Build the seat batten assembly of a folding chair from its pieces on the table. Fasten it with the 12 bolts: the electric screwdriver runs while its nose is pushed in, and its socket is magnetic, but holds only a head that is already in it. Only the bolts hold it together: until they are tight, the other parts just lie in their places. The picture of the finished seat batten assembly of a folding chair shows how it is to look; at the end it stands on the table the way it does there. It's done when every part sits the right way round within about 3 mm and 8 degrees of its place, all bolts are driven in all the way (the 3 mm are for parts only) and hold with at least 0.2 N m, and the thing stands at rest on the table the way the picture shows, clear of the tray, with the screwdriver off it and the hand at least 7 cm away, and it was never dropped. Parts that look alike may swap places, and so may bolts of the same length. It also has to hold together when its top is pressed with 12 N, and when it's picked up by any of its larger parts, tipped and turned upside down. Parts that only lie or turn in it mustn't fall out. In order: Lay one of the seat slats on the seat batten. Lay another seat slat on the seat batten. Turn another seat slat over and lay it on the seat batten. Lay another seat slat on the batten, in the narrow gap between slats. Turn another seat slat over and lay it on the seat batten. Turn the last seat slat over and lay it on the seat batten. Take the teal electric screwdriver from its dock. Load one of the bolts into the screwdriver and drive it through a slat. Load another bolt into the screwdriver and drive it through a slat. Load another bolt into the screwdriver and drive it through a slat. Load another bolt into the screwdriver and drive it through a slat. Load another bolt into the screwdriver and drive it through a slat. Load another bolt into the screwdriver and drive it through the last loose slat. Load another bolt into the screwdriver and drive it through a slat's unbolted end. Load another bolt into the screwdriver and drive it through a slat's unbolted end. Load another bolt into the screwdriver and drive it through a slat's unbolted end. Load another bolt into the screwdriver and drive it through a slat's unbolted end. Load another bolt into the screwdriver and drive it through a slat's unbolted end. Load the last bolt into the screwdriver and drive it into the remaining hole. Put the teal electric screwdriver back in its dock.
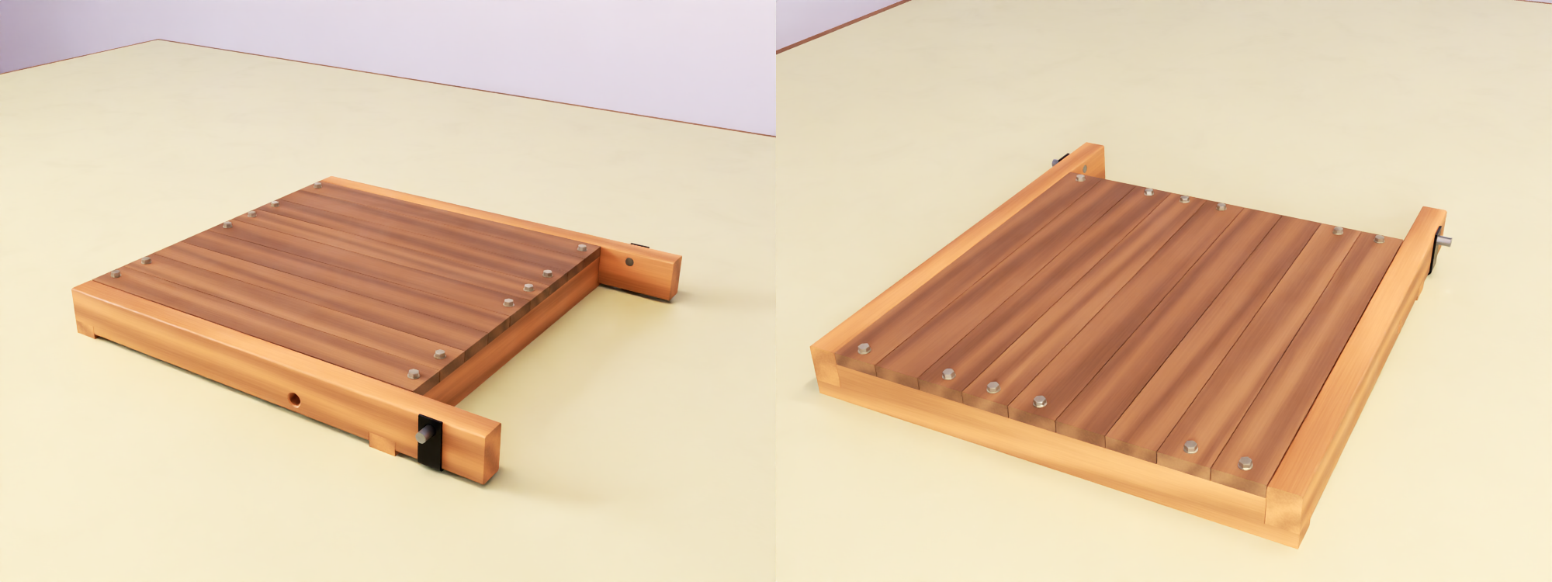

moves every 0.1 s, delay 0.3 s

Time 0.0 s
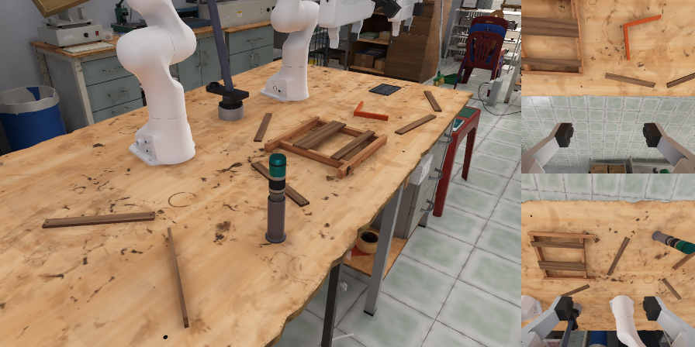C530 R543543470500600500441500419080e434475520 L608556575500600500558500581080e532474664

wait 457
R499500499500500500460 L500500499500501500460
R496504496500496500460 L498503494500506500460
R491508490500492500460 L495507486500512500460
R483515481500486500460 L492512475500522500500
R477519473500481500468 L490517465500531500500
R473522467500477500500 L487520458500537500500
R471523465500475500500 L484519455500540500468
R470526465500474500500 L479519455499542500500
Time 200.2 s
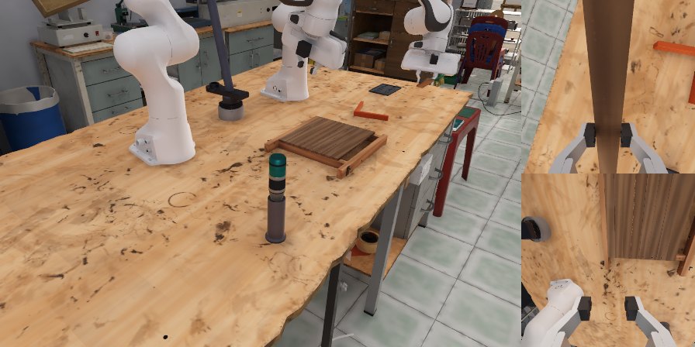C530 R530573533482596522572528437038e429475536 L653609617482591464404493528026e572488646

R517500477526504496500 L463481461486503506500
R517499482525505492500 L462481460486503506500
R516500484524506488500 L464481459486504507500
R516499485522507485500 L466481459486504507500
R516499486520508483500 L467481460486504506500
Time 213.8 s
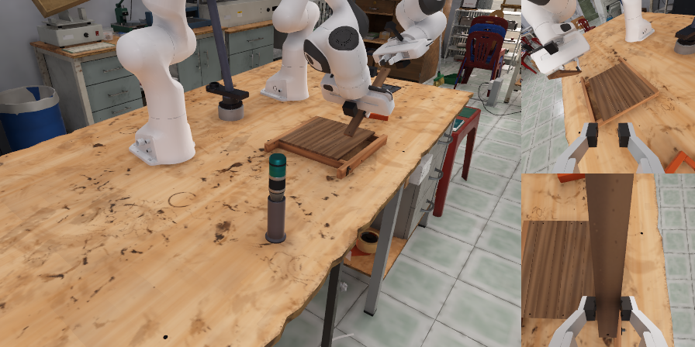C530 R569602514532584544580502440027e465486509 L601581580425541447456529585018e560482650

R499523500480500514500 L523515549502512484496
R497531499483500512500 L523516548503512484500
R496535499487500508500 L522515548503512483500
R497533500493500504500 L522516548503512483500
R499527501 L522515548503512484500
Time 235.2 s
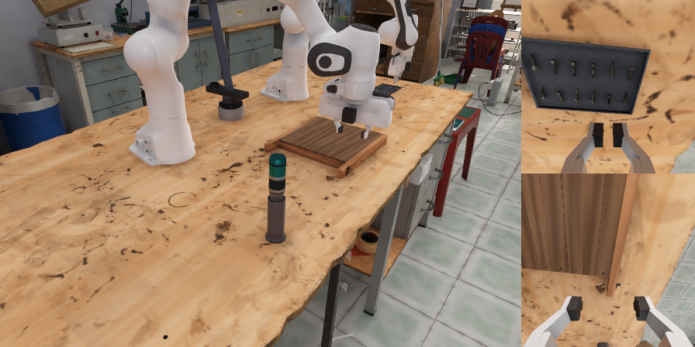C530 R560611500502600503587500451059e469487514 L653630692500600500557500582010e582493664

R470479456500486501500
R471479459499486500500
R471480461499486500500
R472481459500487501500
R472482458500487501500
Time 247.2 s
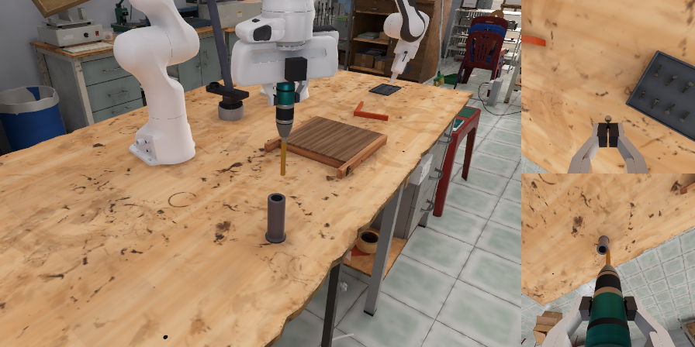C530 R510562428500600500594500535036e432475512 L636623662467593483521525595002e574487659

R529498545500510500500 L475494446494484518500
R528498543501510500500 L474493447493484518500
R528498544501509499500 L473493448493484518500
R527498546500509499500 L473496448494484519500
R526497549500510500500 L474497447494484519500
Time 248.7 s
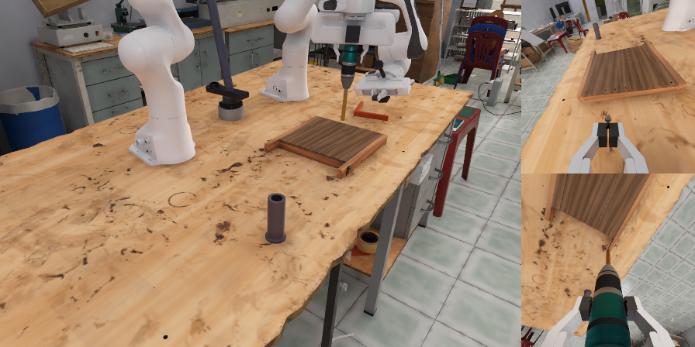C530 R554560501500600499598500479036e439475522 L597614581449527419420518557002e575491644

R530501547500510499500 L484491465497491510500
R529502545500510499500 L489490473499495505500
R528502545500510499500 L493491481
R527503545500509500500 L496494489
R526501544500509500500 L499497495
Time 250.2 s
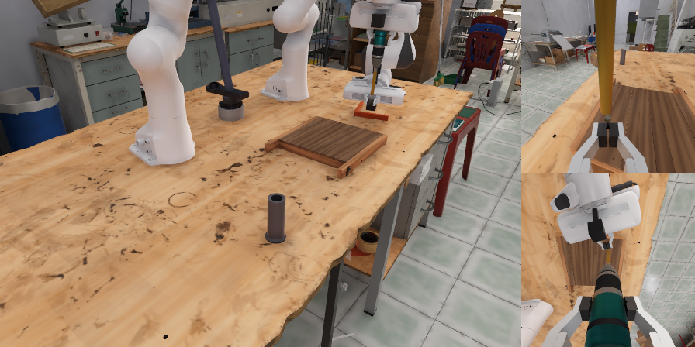C530 R587561556500600499581499442036e472489525 L586608554464510407407500536002e572493637

L500500501
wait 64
L501498499
L502496498
L502494498
L501493499
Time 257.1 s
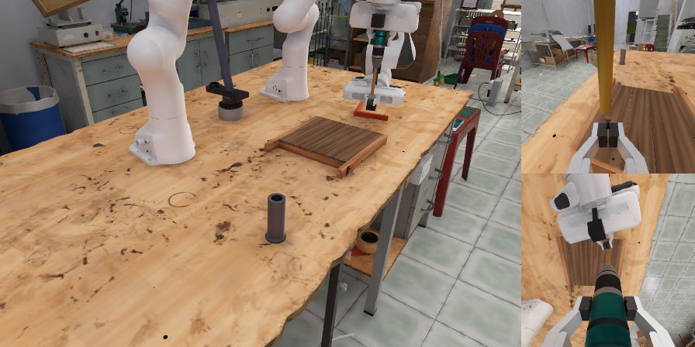C530 R587561556500600499581499442036e472489525 L586608555464510407407500536002e572493637

L500494500
L500495500
L501497500
L502498499
L502498501499500500500
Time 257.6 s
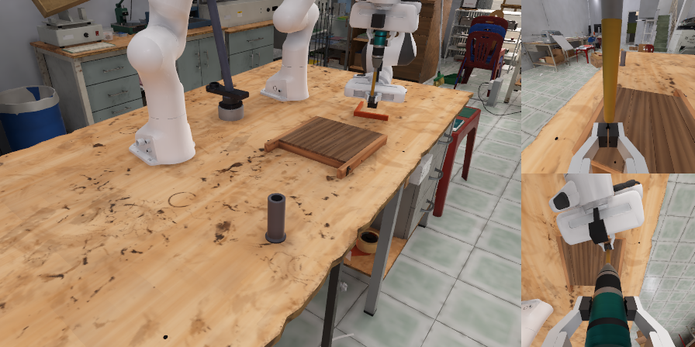C530 R587561556500600499581499442036e472489525 L586605554464510407407500536002e570491638

L501498503
L499498503
L497499502
L496499500
L497499498
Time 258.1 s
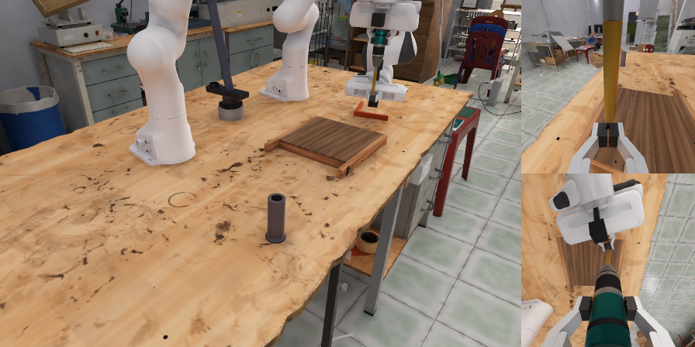C530 R587560556501600499581499442036e472489525 L587604555465509407407500536002e570491639

L498498496
L500498496
L502498497
L503497499
L503497502
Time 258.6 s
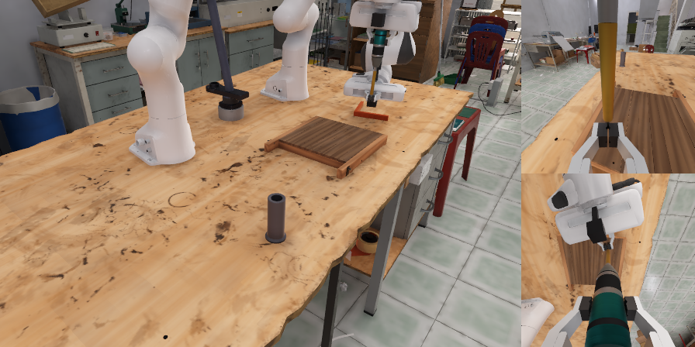C530 R587561556499600498581500442036e473489525 L586604554465509407407500536002e570490638

L502497503
hold
L499497500
L499496499
L500495499
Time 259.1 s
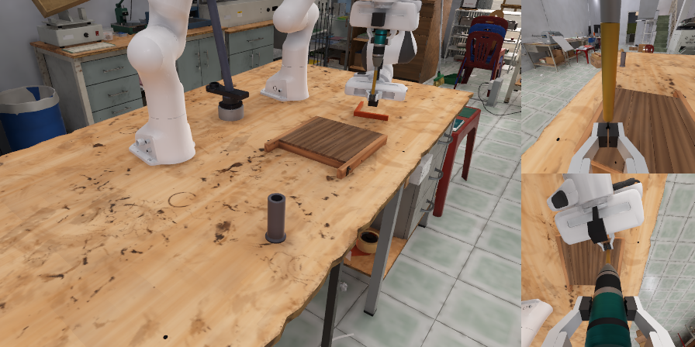C530 R587560556501600498581498442036e472489525 L587603554464509407407500536002e570490639

L500495500
L500497500
L500501500
L500505499
hold
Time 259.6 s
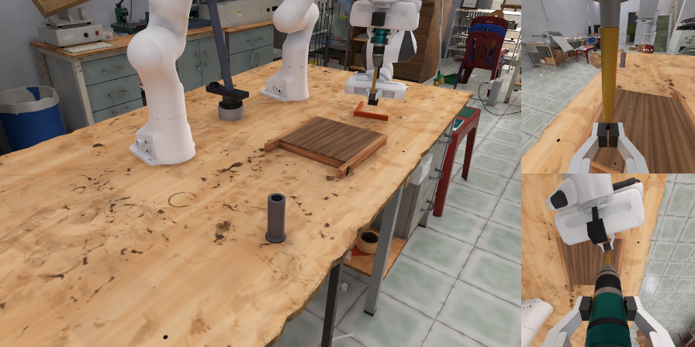C530 R587560556500600498581499442036e472489525 L587602554464509407407500536002e569489639

L500502500
hold
hold
hold
hold
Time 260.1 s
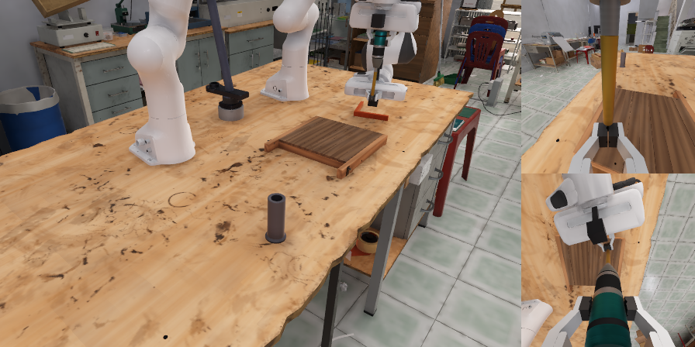C530 R587561556500600498581499442036e472489525 L587603554464509407407500536001e570490639

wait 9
L500501500500500500514
L500501500500500500508
hold
hold
hold
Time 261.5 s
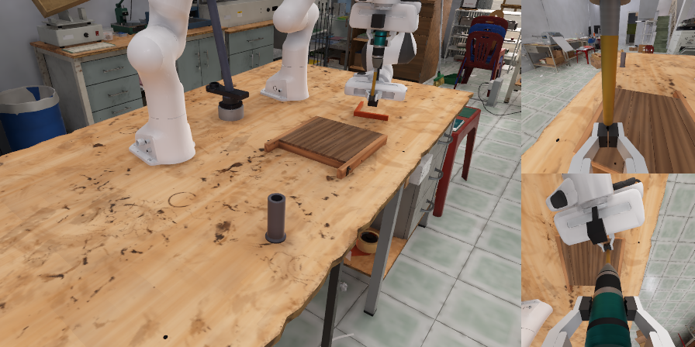C530 R587561556500600498581499442036e472489525 L587604554464509407407500536004e570490639

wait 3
L501501504
L504503511
R499496498 L509506522501501499500
R498491495 L513508532501503498500
R493493486 L517508540501506494500
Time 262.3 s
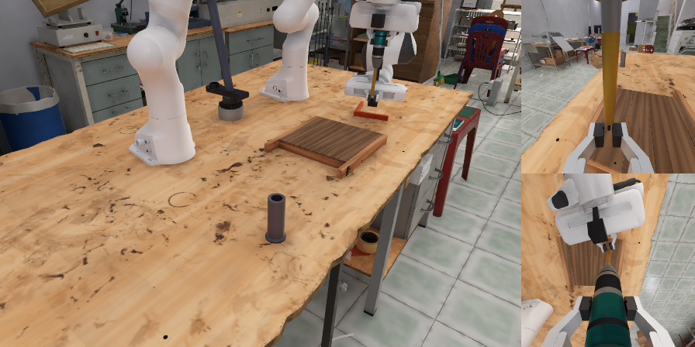C530 R587561556500600499581499442036e472489525 L587604555464509407407500536009e570491639

R487502474 L519508546503511488500
R481510463 L519507549504515483500
R477514458 L519506550505517482500
R476515456 L519506550505518482500
R476514455 L518507550505518481500
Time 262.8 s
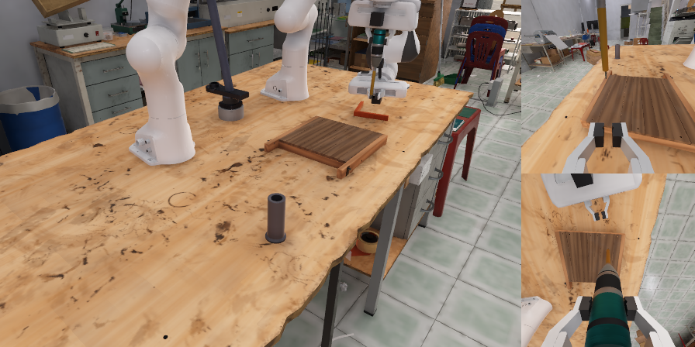C530 R584560550500600499581499442036e469486524 L593608572458515411410507544009e573490644

R476513455 L518508551505518481500
R474511457 L519507552505518481500
R474512457500501501500 L521508552505518482500
R476513457 L521509551505517481500
R478516457 L519509551505517481500
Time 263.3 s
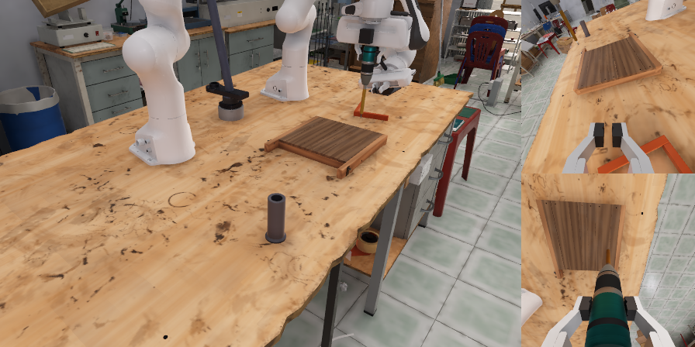C530 R572568527500600499581499442036e457481521 L602611598442539428434529569009e573488651

R479516460 L520508551505518481500
R484519470 L521508551506518481500
R491522483 L521508550506517481500
R496522495 L521506548506517481500
R499516500 L522506548505517481500
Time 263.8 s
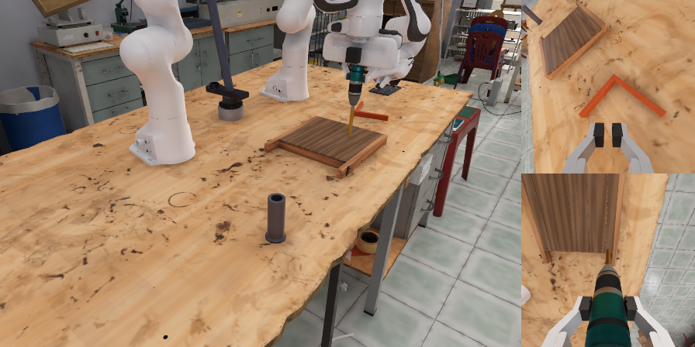C530 R560576505500600499581500442036e450478518 L612616625440563451470539587009e572486655

R501508501 L522505550505518481500
L521506553506518481500
R500499500 L521505553506517480500
L521504552505517480500
L522504551505517481500
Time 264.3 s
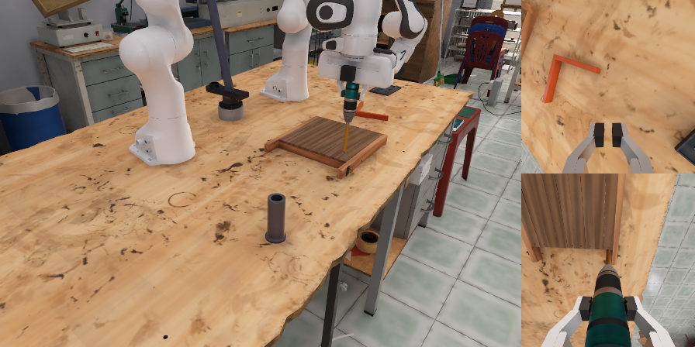C530 R557585501499600499581500441036e453479517 L623619651454585474511535593009e569484660

L522505550505517481500
L522506548505516481500
L522506546505515482500
L518511537505512485500
L511518525503508490500
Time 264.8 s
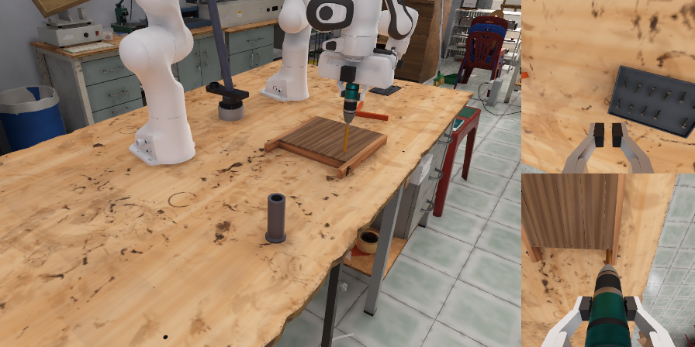C530 R557585501500600499581500441036e453479517 L634622678479598492549518586009e569483665

L504521513502504495500
L501516505
L500509500e508506497
hold
L500501500
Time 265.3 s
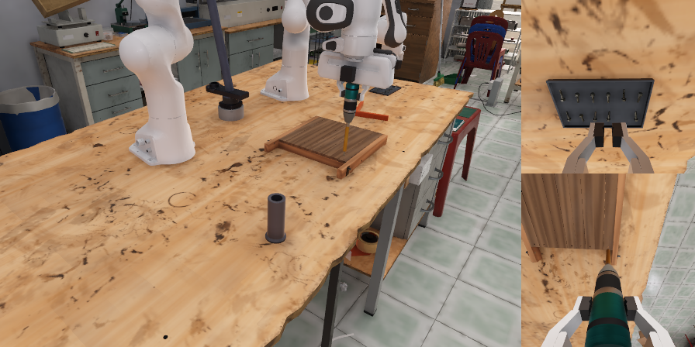C530 R557585501500600499581500441036e453479517 L641629694500600499566501575009e576488668

hold
hold
hold
hold
hold
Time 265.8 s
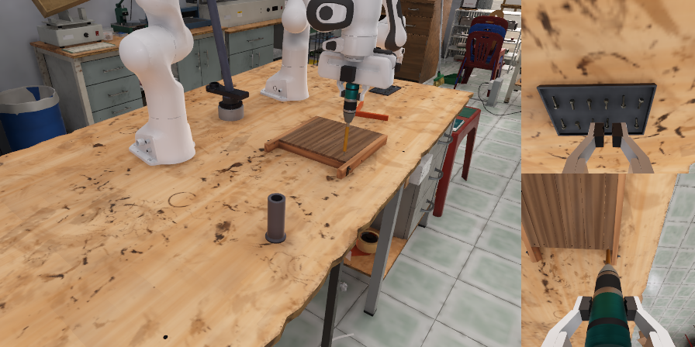C530 R557585501500600499581500441036e453479517 L641631695500600500566500575009e578489668

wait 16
R501500500 L500504500
R501502500 L500510500
R501504500 L499514500
R500505500 L499515501
R500504500 L499512500
R500503501 L499509499
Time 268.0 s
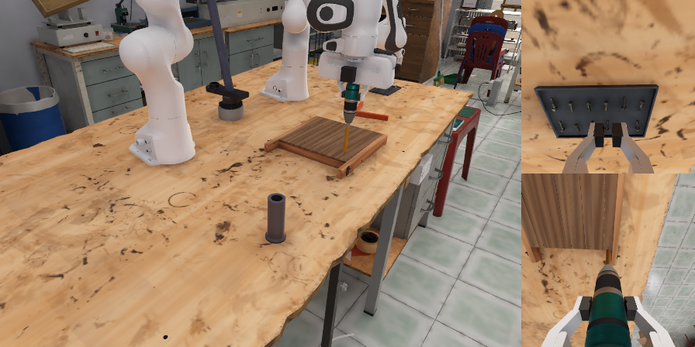C530 R558585501500600499581500441036e453479516 L641633694500600500566500575009e580490668

R500502501 L500504500
R500501501 L500502500
hold
R499499500
hold
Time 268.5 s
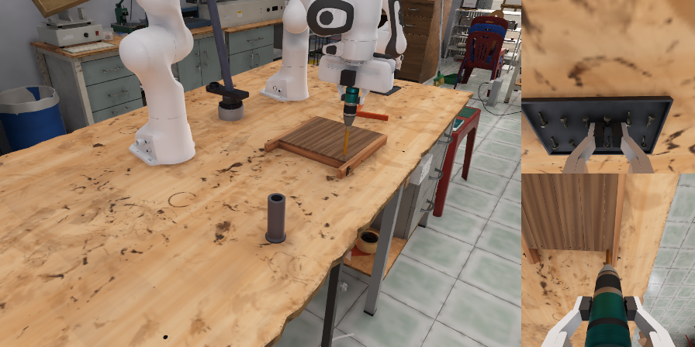C530 R558588501500600499581500441036e454480516 L640638694500600500566500575009e584494669

R499500498
R501500497
R503500498
R503500501
R501500503
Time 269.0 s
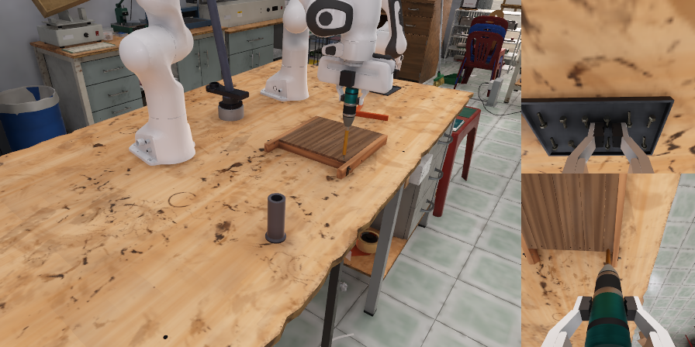C530 R557588501500600499581500441036e454480516 L641638694500600500566500575009e584494669

R499500502
R498501499
hold
R499501499
R500500500
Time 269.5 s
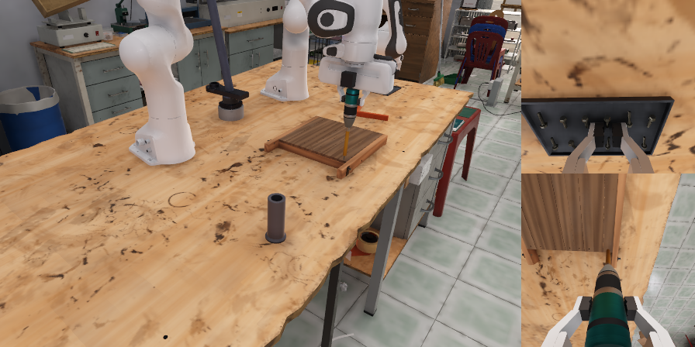C530 R558589501499600499581500441036e455480516 L641638694500600500566500575009e584494669

hold
hold
hold
hold
hold
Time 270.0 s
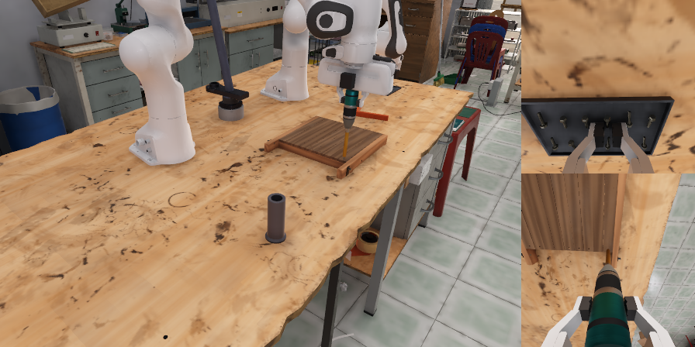C530 R558589501500600499581500441036e455480516 L641638694500600500566500575009e584494669

hold
hold
hold
hold
hold
hold
hold
hold
hold
hold
hold
L500501500
hold
L500501500
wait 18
L500499500
hold
hold
hold
hold
hold
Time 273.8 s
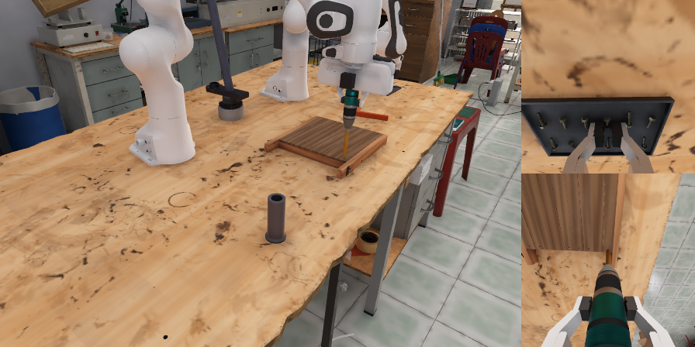C530 R558589501500600499581500441036e455480516 L641638694500600500566500575009e584494669

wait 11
L500500500500500500497
hold
hold
hold
L500500500500500500497
hold
hold
L500500500500500500504
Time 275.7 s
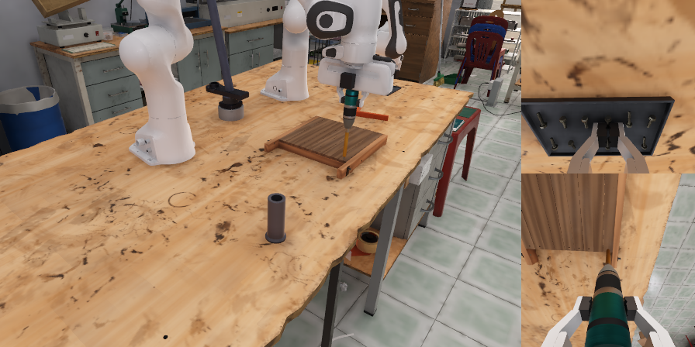C530 R558589501500600499581500441036e455480516 L641638694500600500566500575002e584494669

hold
hold
hold
hold
hold
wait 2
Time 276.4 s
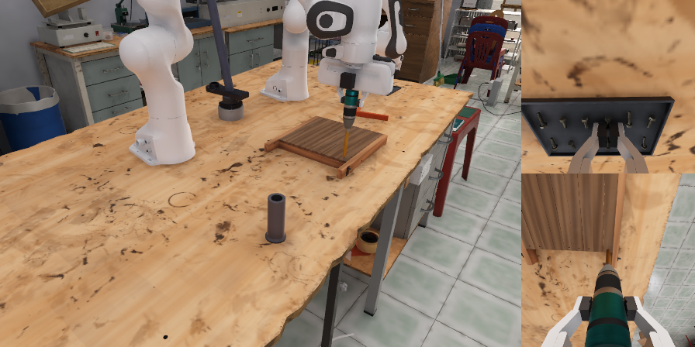C530 R558589501500600499581500441036e455480516 L641638694500600500566500575002e584494669

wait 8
R500500500 L500496500
R500501499 L500488500
R500502499 L499477497500499500500
R500503499 L496466491499497501500
R500504500 L489466479499494503500
R500505500 L480478464499490506500
R499506500 L474492453499486508500
R499505500 L474497451499485509500
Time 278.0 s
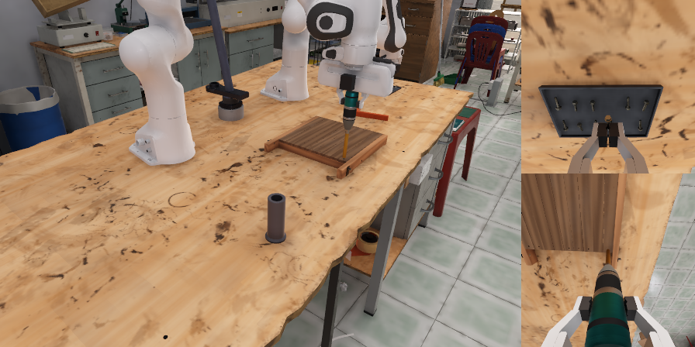C530 R558590501499600499581500441036e456480515 L640630693500600499564500577002e577488667

L475496451498485509500
L475496450497485509500
L476497449497485509500
L477499448498485509500
R500504500 L477499448498485509500
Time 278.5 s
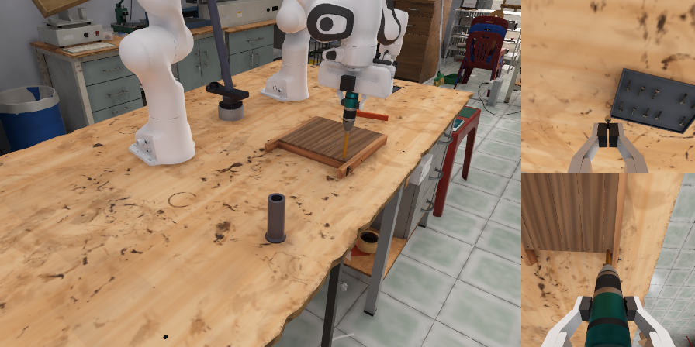C530 R558591501499600499581500441036e456480515 L628623671489599496543508590002e564481663

L477500449498485508500
L476500449498485508500
L474499449498485509500
L473497449497485508500
L472497449497485508500
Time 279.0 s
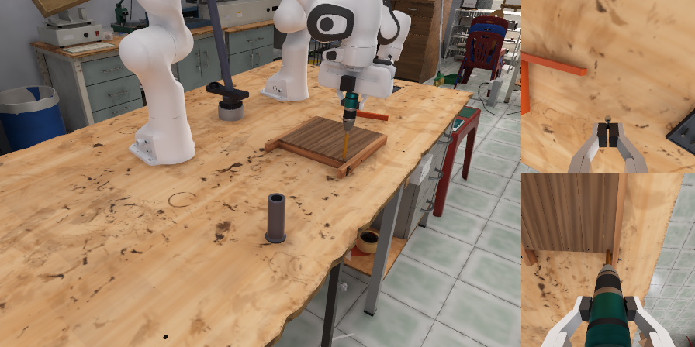C530 R558591501499600499581501441036e456481515 L616622644476596488515516598002e559480658

R499504500 L472498448497484508500
L474499447498484509500
R499504500 L475499447498485509500
R499504500 L475499448497485508500
L475499449497485508500
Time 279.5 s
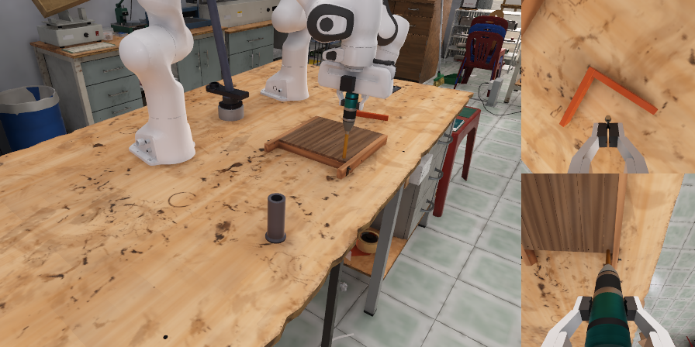C530 R558591501499600500581500441036e456481515 L602621618468592477484519597002e555479653

L474498450498485508500
L474497449498484508500
L475496448497484508500
R500504500 L476496448497485508500
L477497448498485508500
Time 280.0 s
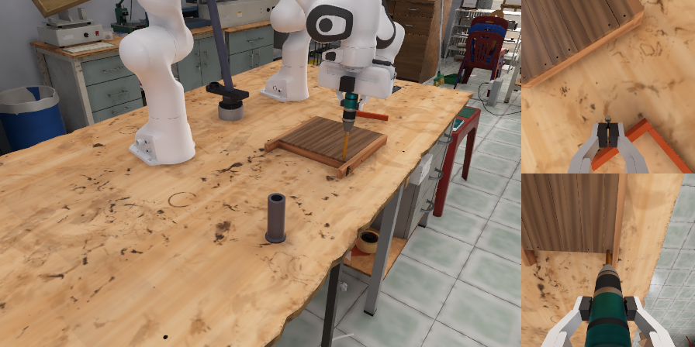C530 R558592501499600499581500441036e456481515 L589621591463586465455517588002e553481646

L478500448498484508500
L477501448497484508500
R499504500 L477501448497484508500e497511476
L479499447498484508500
L480500448498485507500
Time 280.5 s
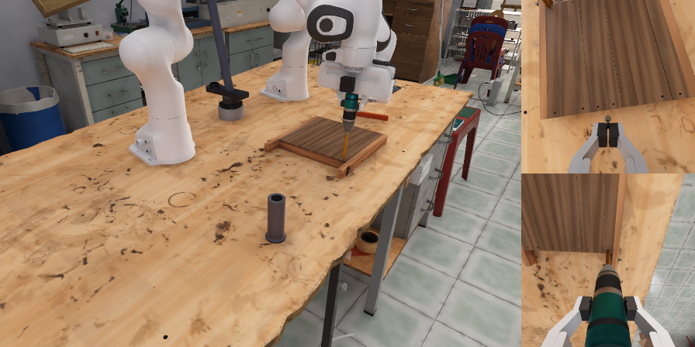C530 R558592501499600499581500441036e456481515 L577619565463579452430510571002e552484637

L479502453498486507500
R500504500 L480508464498489505500
L488517480499493503500
R499504500 L494521493
L498519499
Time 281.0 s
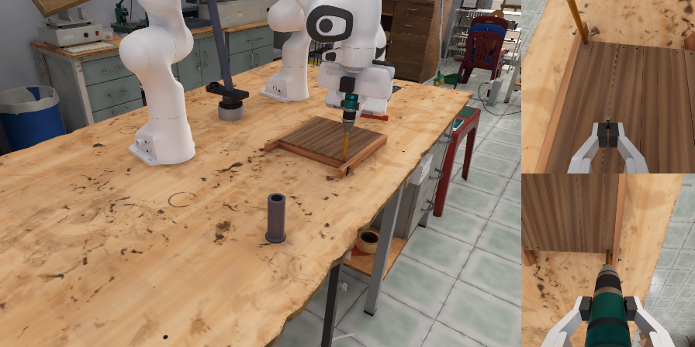C530 R558592501499600499581500441036e456481515 L566619538467573440413501549002e551490625

R499504500 L499513500
R500504500 L500509501
L500506501
L500504499
L499503499
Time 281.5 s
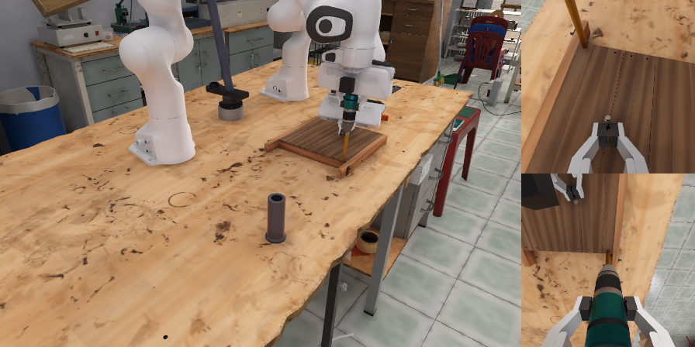C530 R558592501500600499581500441036e456481515 L562627533469571437410499544002e553496618

L500503500
L500503500
L500503500
hold
hold
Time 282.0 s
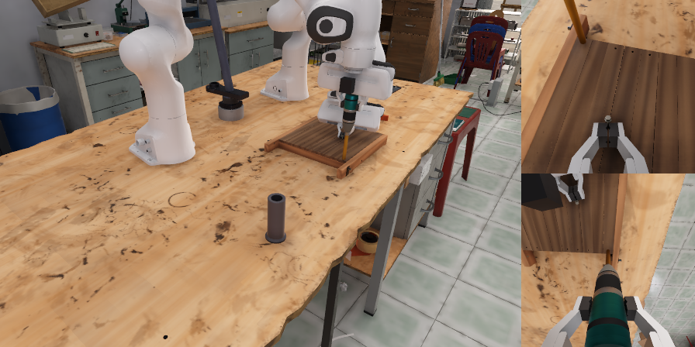C530 R558592501499600499581500441036e457481515 L562629533469571437410499544002e554497616

R500503500
hold
hold
hold
hold
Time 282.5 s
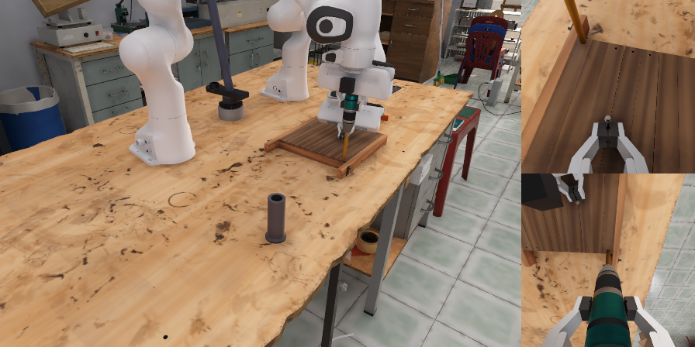C530 R558592501499600499581500441036e457481515 L562630533469571437410499543002e554497616

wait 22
R500500499
R499495499
R499487499
R499478499
R502467502 L499499500
R503460506 L499492500
R509461517 L501480500499500500500
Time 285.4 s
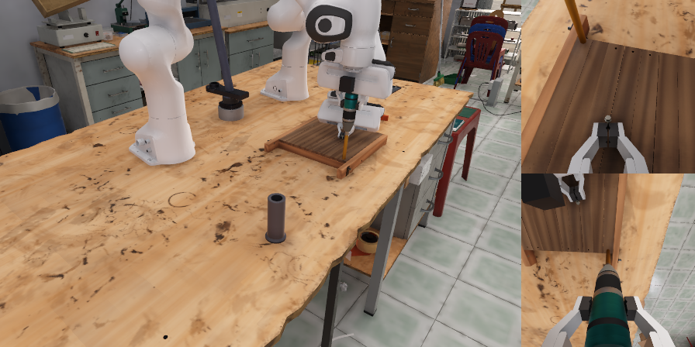C530 R557591501500600500581500441036e455480515 L562630533469571437410499543002e554497616

R517469531 L504468502498500500500
R523480542 L512470509493499503500
R525484546 L523479518486498507500
R526486546 L531490527481498509500
R526487546 L532493531478498510500
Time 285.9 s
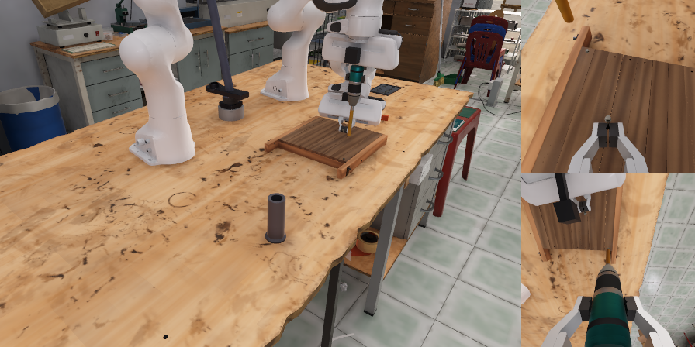C530 R561573507500600499581500441036e450478519 L562622534469570436410500543002e552493621

R525488545 L531493533478497510500
R524489545 L531492536478497511500
R523489544 L529492536479498510500
R522489543 L527494535480498509500
R520490538 L519491522484498507500
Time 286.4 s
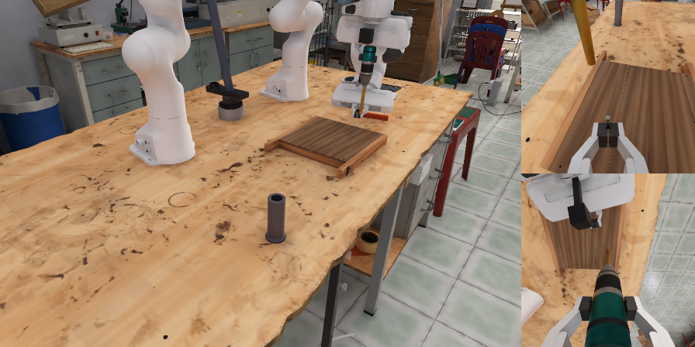C530 R574566531499600499581500441036e459482521 L576615546465542417408501539002e560489631

R517492533 L509488505490499505500
R513494523 L501488492494500503500
R509495515 L498492491
R505497508 L498496495
L499498498
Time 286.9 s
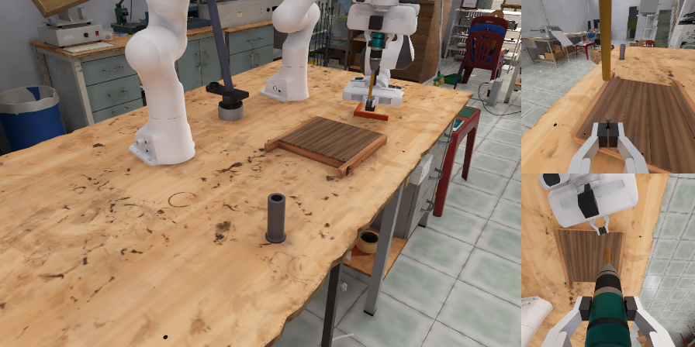C530 R585561552499600499581500441036e470487524 L586610559465512407407500536002e571493636

hold
hold
hold
hold
hold
